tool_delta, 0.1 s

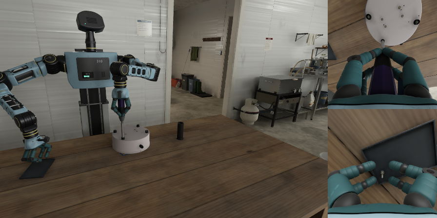R -595 548 833, 19 98 -4, -19 0 -98, 23, tips 19 -20 110, 19 20 110, -19 20 109, -19 -20 110. L -207 320 925, 0 100 0, 99 0 11, 0, tips 20 7 128, 19 -9 129, -19 -6 128, -19 8 129. Base. Camera 1320, 1 30 95, 100 -2 0

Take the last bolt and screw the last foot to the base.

R500500500t500500500i500500500m500500500r500500500 L504502500500500500500t499489494i500521488m500519489r500478488 B500500500
